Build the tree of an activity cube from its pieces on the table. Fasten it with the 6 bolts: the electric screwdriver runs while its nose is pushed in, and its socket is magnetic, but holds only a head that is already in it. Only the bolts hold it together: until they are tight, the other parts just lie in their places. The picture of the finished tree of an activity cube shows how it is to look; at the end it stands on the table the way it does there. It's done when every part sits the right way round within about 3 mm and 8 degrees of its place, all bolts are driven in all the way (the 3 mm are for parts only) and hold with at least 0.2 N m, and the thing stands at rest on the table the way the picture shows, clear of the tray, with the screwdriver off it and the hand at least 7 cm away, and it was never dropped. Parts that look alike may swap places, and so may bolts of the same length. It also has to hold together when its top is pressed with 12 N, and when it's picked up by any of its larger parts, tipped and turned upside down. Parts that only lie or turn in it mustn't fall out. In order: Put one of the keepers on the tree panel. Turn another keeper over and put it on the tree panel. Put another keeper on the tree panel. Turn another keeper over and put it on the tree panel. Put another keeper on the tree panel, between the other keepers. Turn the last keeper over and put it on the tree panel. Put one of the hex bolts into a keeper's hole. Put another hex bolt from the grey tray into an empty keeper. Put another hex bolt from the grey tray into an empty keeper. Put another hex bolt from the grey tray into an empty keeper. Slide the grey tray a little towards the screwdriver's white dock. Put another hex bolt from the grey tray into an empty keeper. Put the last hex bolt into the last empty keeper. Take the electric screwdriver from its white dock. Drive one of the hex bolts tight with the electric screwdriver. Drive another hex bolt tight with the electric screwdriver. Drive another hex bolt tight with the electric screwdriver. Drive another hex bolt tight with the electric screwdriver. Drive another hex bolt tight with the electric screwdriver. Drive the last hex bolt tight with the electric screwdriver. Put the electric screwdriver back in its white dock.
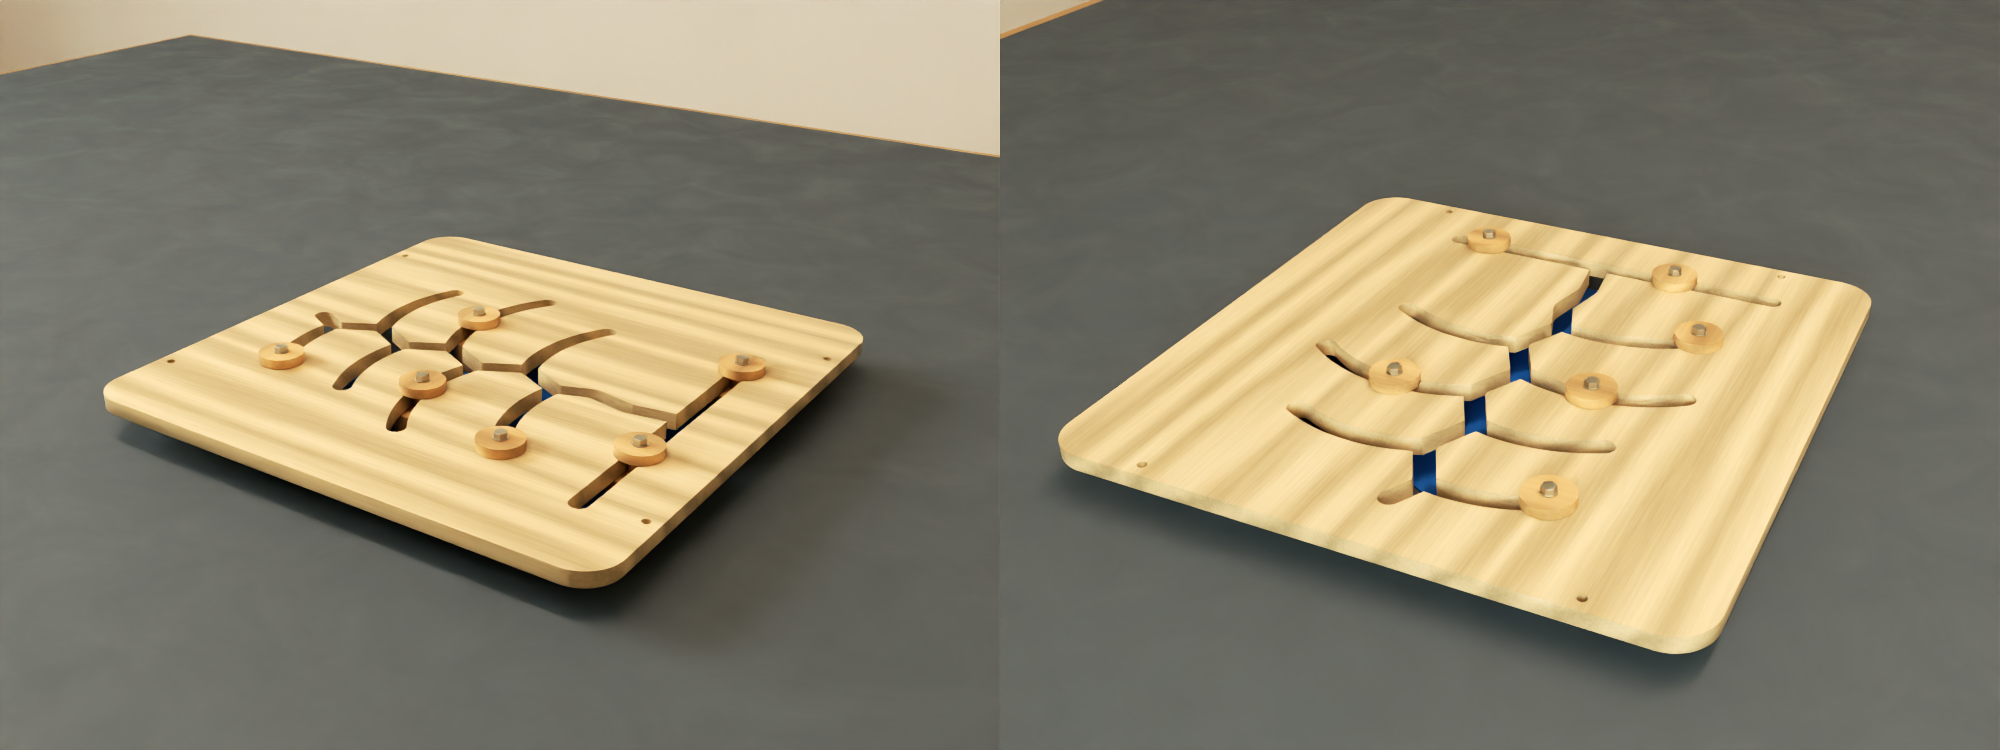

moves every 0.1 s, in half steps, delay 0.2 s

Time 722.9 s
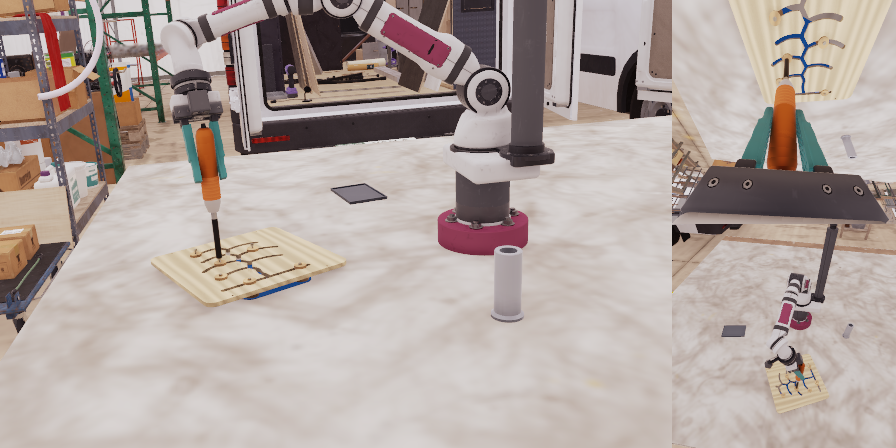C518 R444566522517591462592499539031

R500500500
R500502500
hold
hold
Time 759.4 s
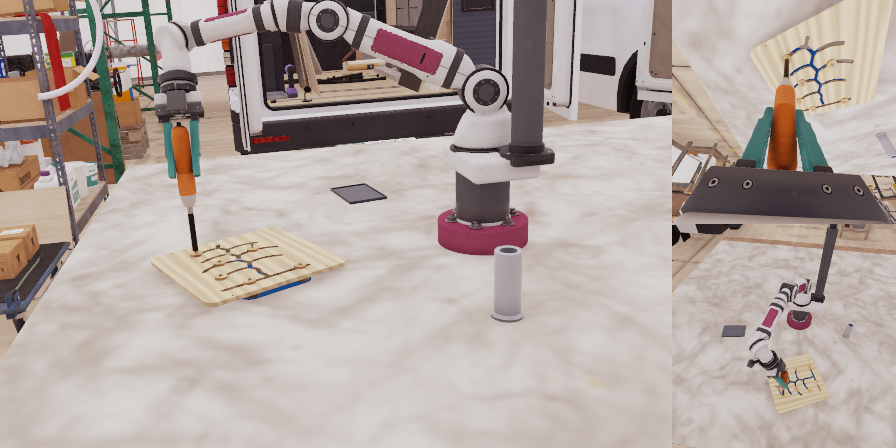C518 R430566535505591459599499511031

hold
hold
hold
hold
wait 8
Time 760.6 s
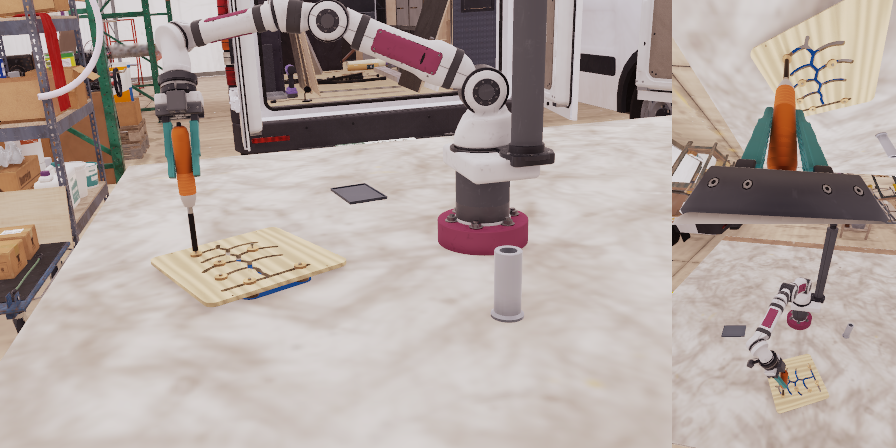C518 R430566535505591459599499511031

hold
hold
hold
hold
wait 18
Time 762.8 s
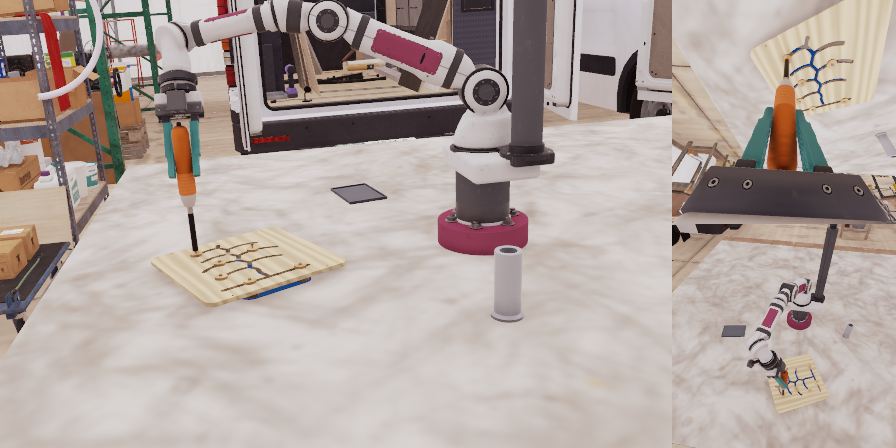C518 R430566535505591459599499511031

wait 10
R500502500
R500506500
R500508500
R500508500
hold
R500506500
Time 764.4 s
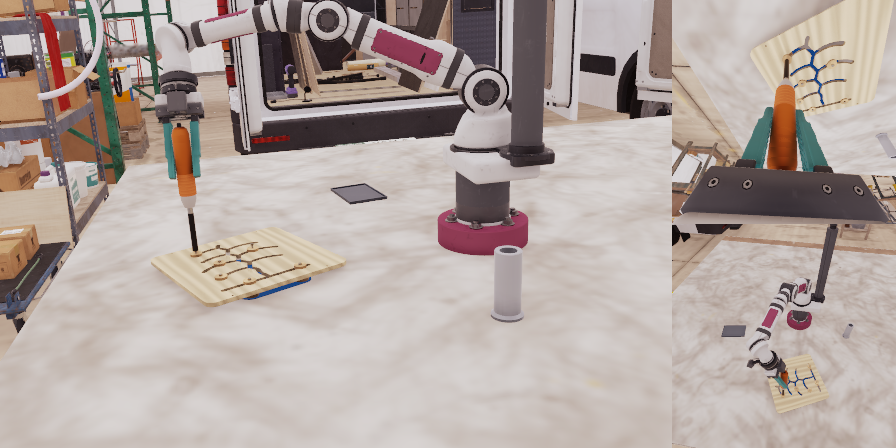C518 R430567535505591459599500511031

R500508500
hold
hold
R498508499
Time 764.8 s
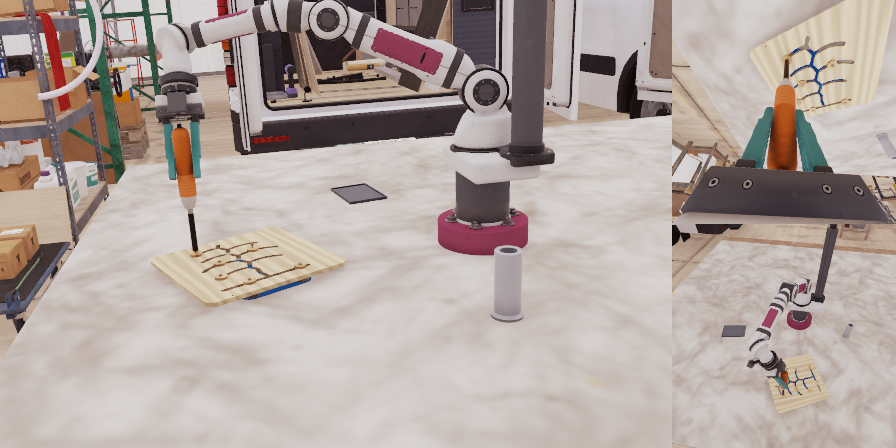C518 R430567535505591459599500511031

hold
R500508500
hold
hold
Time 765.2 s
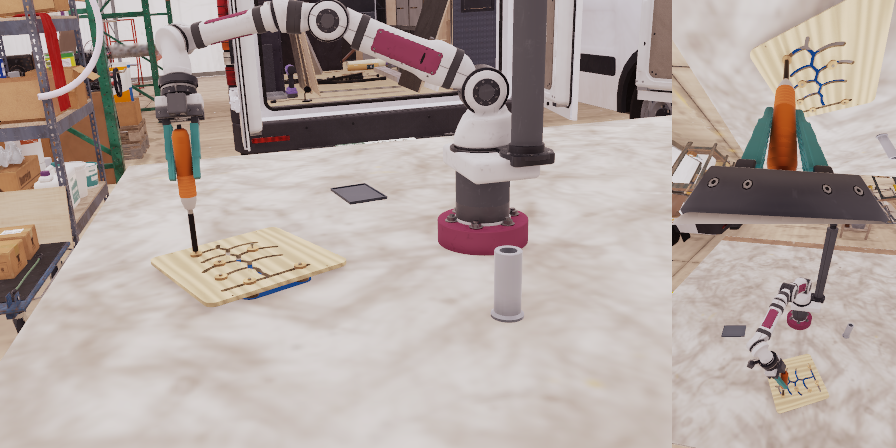C518 R430568535505591459599500511031

R500508500
hold
R498508499
hold
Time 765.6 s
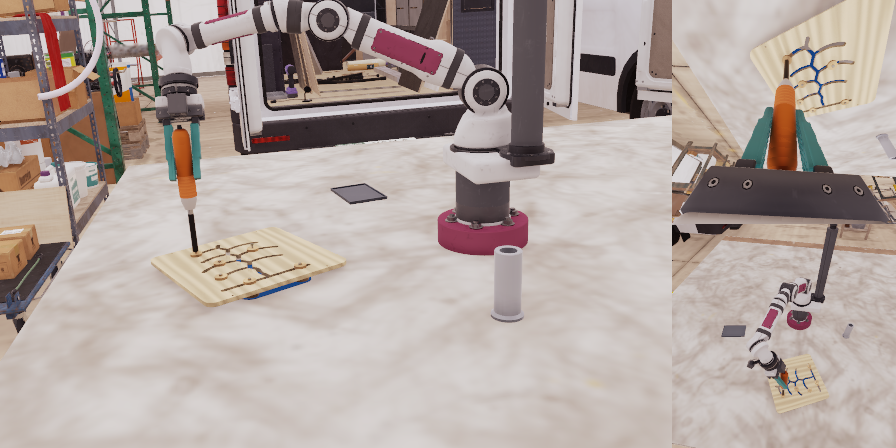C518 R430568535505591459599500511031

R500508500
hold
R500508500
hold
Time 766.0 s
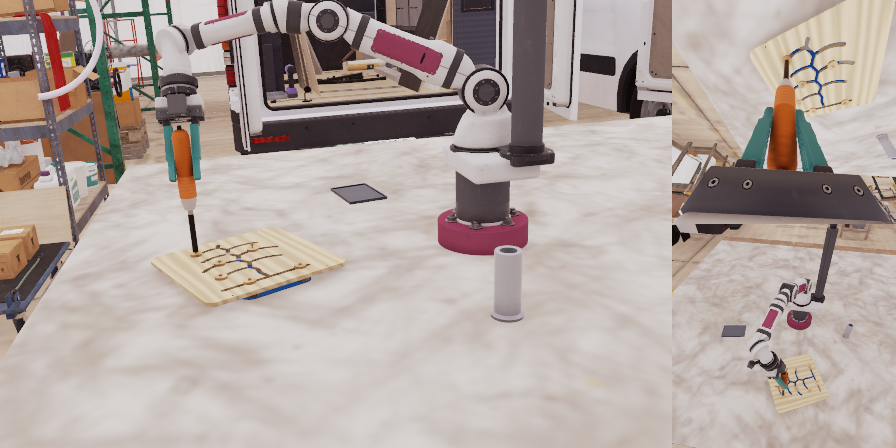C518 R430568535505591459599500511031

hold
R500508500
hold
R500508500
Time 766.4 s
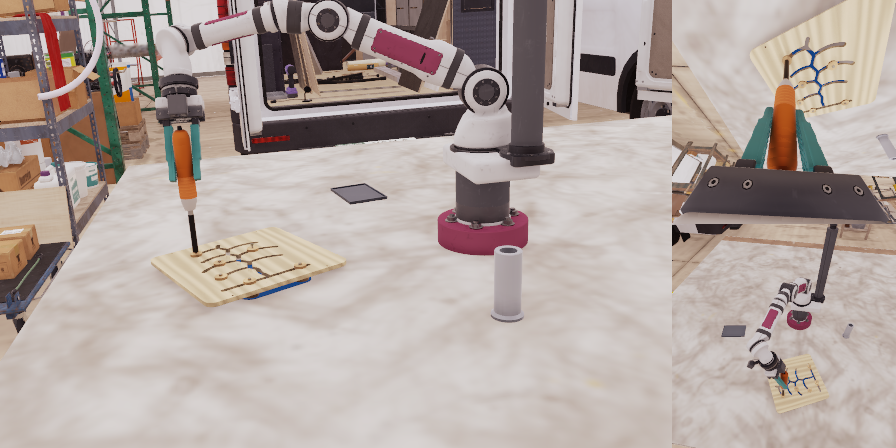C518 R430568535505591459599500511031

hold
R498508499
hold
R500510500
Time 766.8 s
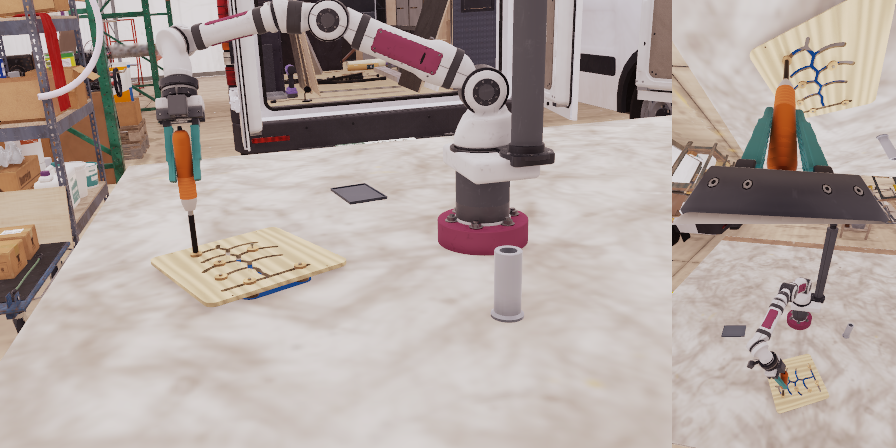C518 R430568535505591459599500511031

hold
R500508500
hold
hold
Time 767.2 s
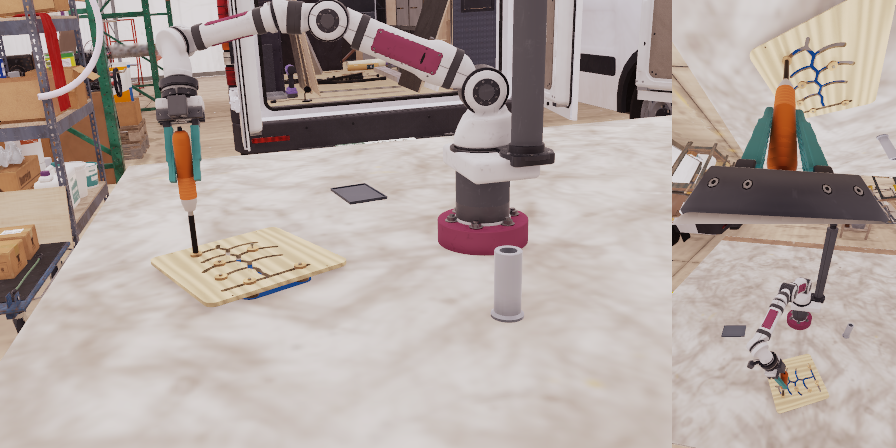C518 R430569535505591459599500511031

R500508500
hold
R500508500
R498508499
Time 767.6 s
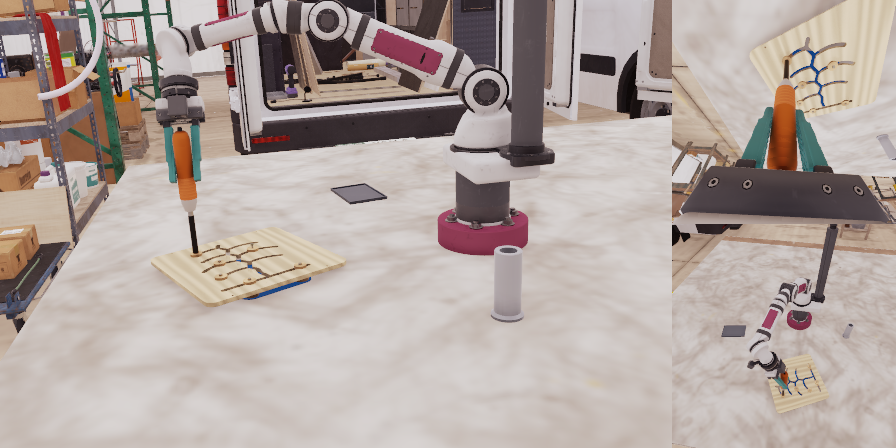C518 R430569535505591459599500511031

hold
hold
hold
hold
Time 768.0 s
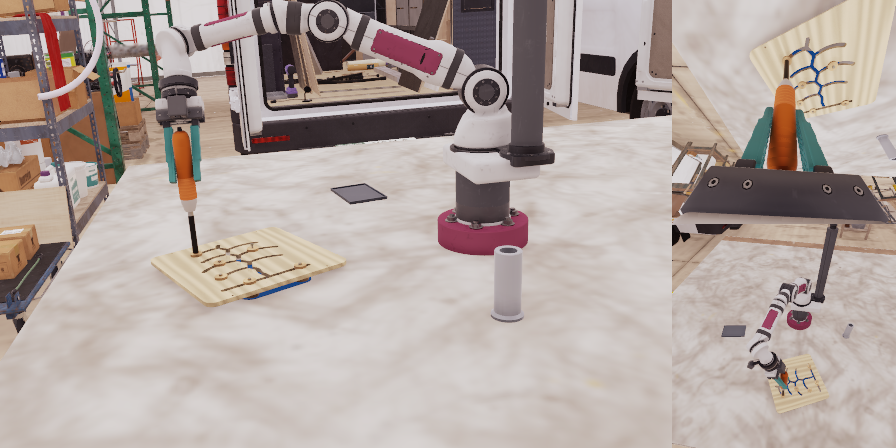C518 R430569535505591459599500511031

hold
hold
hold
hold
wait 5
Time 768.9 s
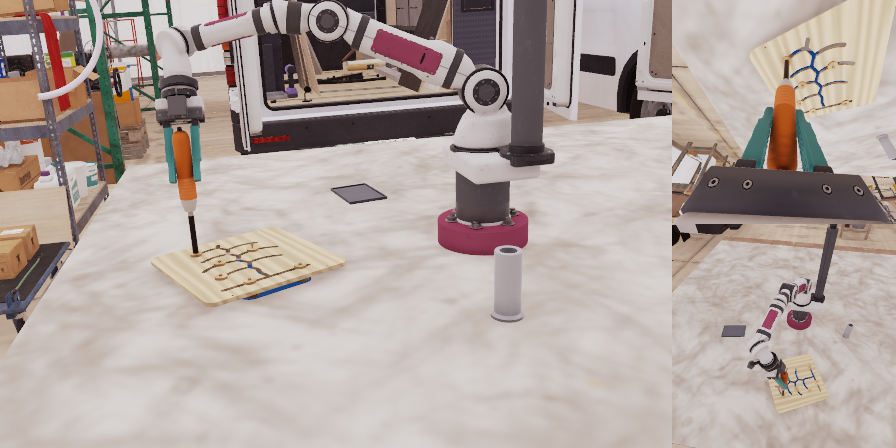C518 R430569535505591459599500511031

hold
hold
hold
hold
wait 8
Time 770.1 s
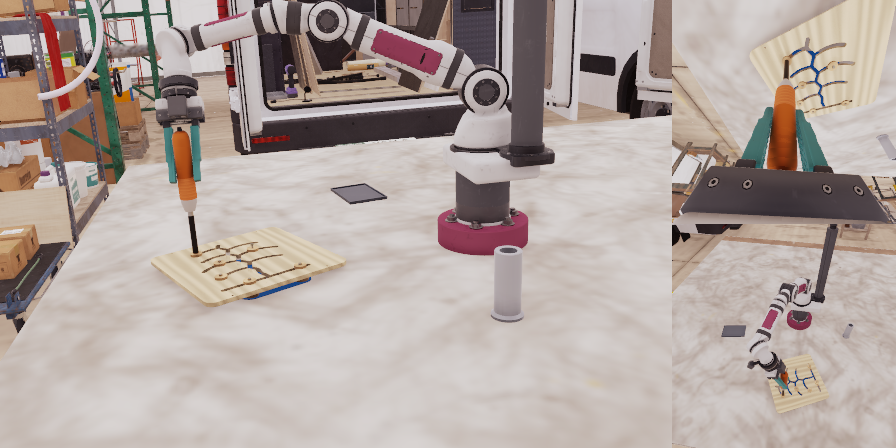C518 R430569535505591459599500511031

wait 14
R500506500
R500494500
R500480500
R503478500
R509476502
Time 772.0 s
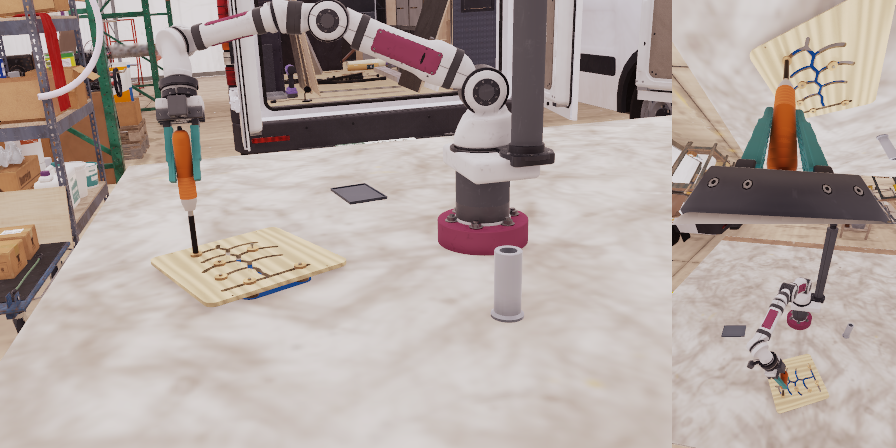C518 R430568535505591459599500511031

R525478505
R542476506
R559476508
R569478508
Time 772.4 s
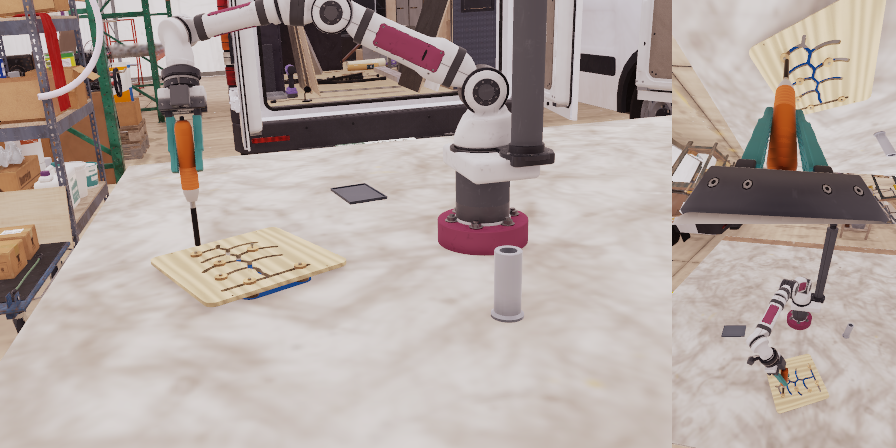C518 R434563536504591459599500511031

R570482507
R564488507
R551492504
R539496504
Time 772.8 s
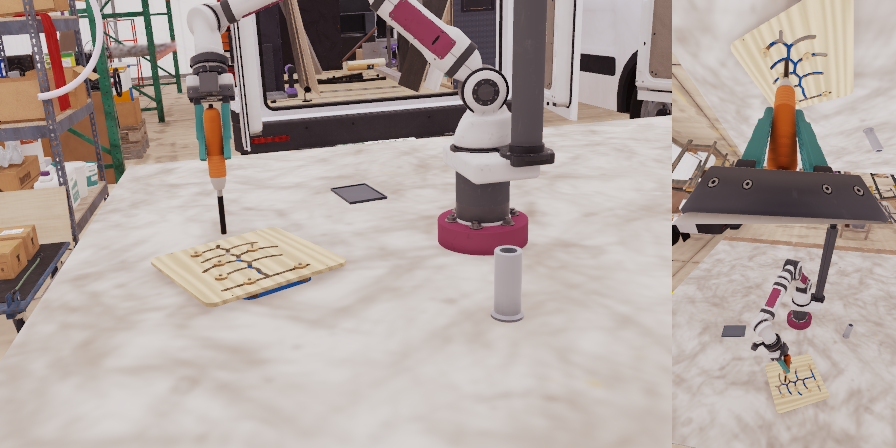C518 R448559537504591459599501510031

R527500502
R516502500
R507500501
hold
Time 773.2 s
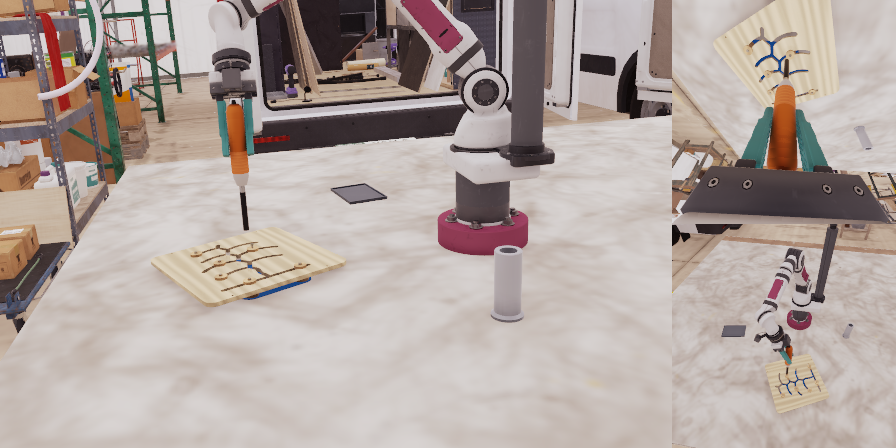C518 R455559538504591459599500511031

hold
hold
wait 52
R500502500
R500504500
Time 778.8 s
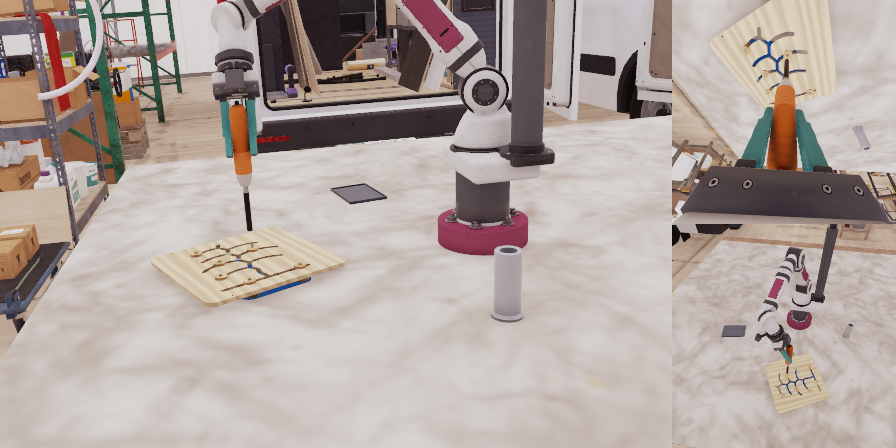C518 R456559538505591459599500511031

R500504500
R500504500
hold
R502500501
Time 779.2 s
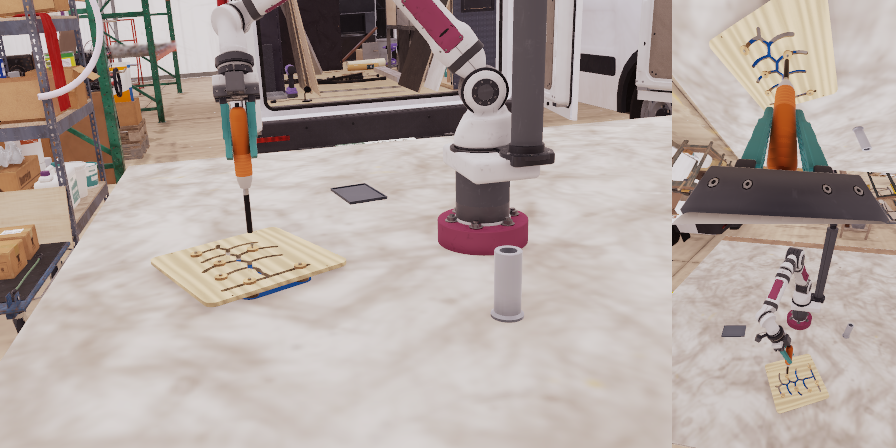C518 R456561538505591459599500511031

R500500503
R499502502
hold
R500500500
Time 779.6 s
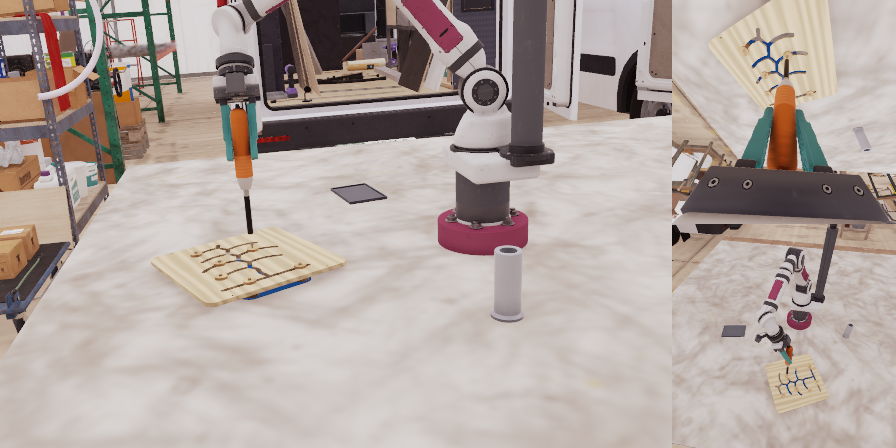C518 R456561538505591459599500511031

R500500500
R500500500
R500502500
hold
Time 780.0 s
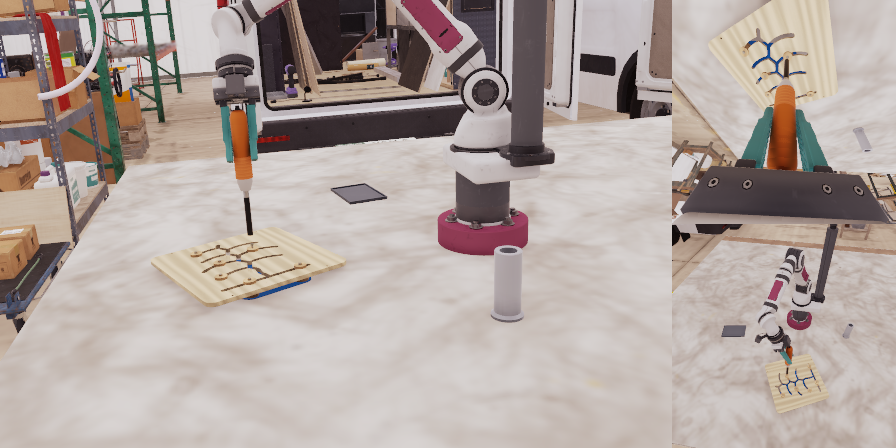C518 R456562538505591459599500511031

R500500500
R502500501
R502502501
hold
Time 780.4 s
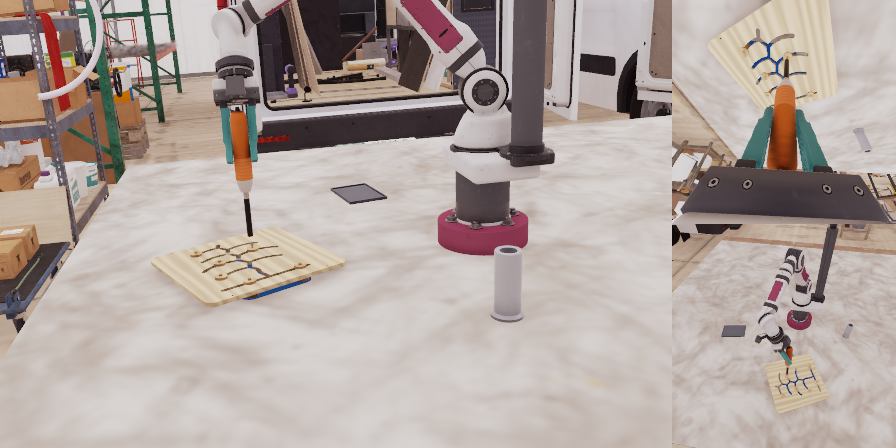C518 R456562538505591459599500511031

R500500500
R500500500
R500502500
hold
R500500500
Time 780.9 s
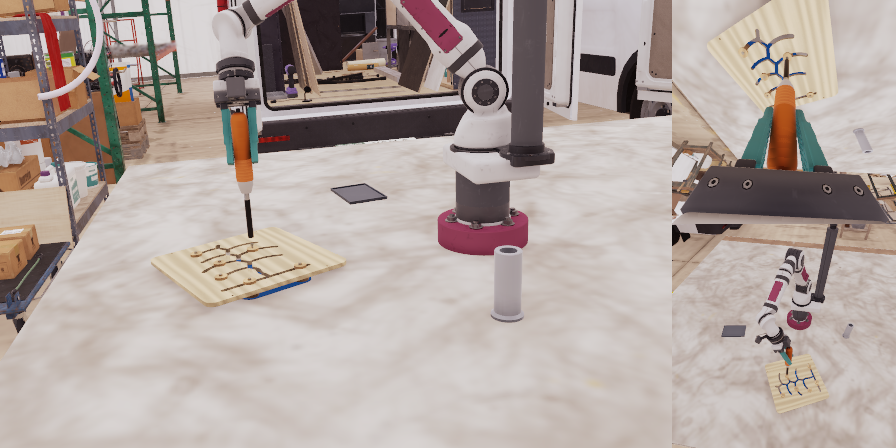C518 R456563538505591459599500511031

R500500500
R500502500
hold
R499500502
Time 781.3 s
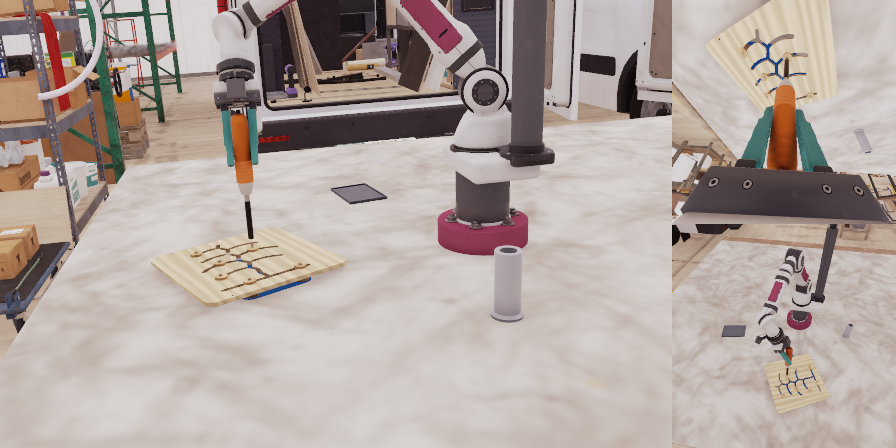C518 R456564538505591459599500511031

R499502502
hold
R502502501
R502502501
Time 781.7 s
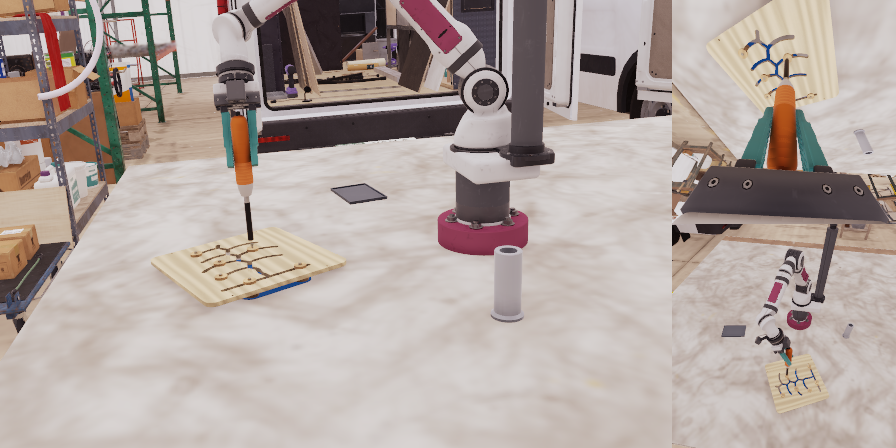C518 R456564538505591459599500511031

R500502500
R500502500
R500504500
R500504500
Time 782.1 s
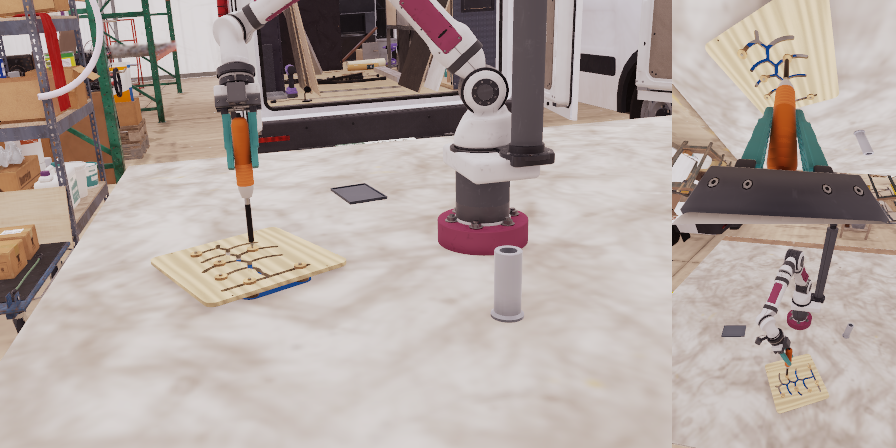C518 R456565538505591459599500511031

R500504500
R500504503
R500504503
R500504500
